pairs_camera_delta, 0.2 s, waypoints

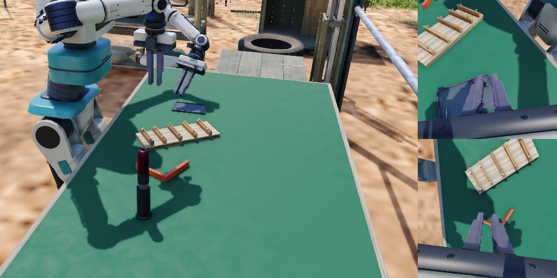R -180 -195 1512, -6 88 48, 97 16 -18, 18. L -132 -207 1997, -40 89 -22, -90 -33 27, 18. Base. Camera 1598, 6 -88 -47

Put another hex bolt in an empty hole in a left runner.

R: position x=+0 y=+0 z=+0 | L: position x=-3 y=+9 z=+7 rotation rx=-4.4 ry=-5.4 rz=-1.0 | base forward=+0 left=+0 turn_left=+0.0
